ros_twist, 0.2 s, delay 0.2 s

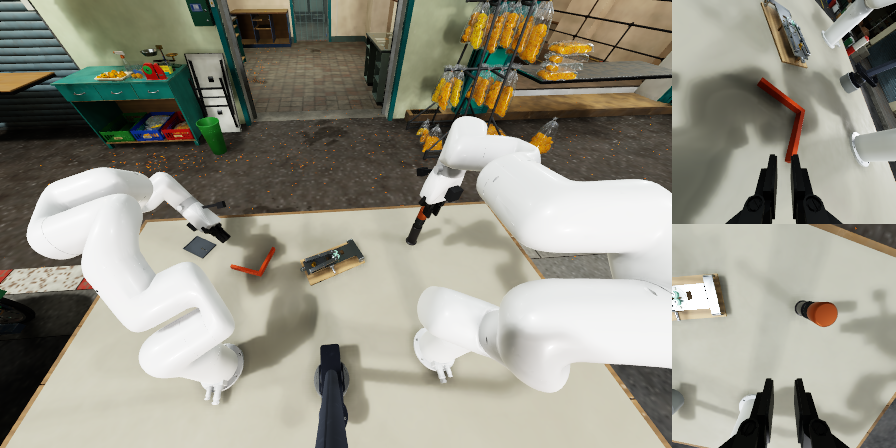R 399 -352 291, -1 0 -100, 29 -96 0, 21. L 492 401 106, -45 -66 -60, -81 2 59, 14. Camera -83 -6 805, 65 -5 -76, -8 -100 0

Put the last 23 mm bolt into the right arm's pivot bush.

right_twist: {linear: {x: 0.000, y: 0.000, z: 0.000}, angular: {x: 0.00, y: 0.00, z: 0.00}}
right_gripper: {position: 0.021}
left_twist: {linear: {x: 0.033, y: 0.190, z: -0.038}, angular: {x: -0.62, y: -0.75, z: -0.38}}
left_gripper: {position: 0.014}
